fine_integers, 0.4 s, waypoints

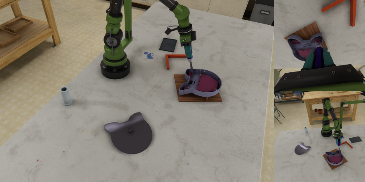R 373 123 161, 30 7 -95, -21 98 0, 28. Camera 542 -841 811, -31 64 -70, 90 44 1
37301,12269,16056,-3042,28089,557,2753

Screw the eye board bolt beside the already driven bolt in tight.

37480,12358,15656,-3041,28082,565,0
